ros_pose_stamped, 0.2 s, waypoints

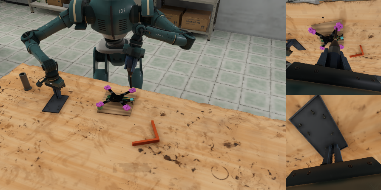R 429 -319 17, 0 1 -100, -49 -87 -1, 8. L 435 102 203, 37 -26 -89, 58 82 0, 34. Base. Camera 1518 139 905, -77 3 -63, 3 100 0
right_pose: {position: {x: 0.4288, y: -0.3194, z: 0.0167}, orientation: {x: -0.968, y: 0.252, z: 0.003, w: 0.005}}
right_gripper: {position: 0.0076}
left_pose: {position: {x: 0.4349, y: 0.1025, z: 0.2028}, orientation: {x: 0.296, y: 0.927, z: -0.072, w: 0.220}}
left_gripper: {position: 0.0343}
base: {forward: 0.0000, left: 0.0000, turn_left: 0.000}

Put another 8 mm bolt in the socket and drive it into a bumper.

right_pose: {position: {x: 0.4286, y: -0.3192, z: 0.0136}, orientation: {x: -0.968, y: 0.252, z: -0.002, w: 0.001}}
right_gripper: {position: 0.0000}
left_pose: {position: {x: 0.4339, y: 0.1025, z: 0.2010}, orientation: {x: 0.296, y: 0.927, z: -0.072, w: 0.220}}
left_gripper: {position: 0.0000}
base: {forward: 0.0000, left: -0.0001, turn_left: 0.000}
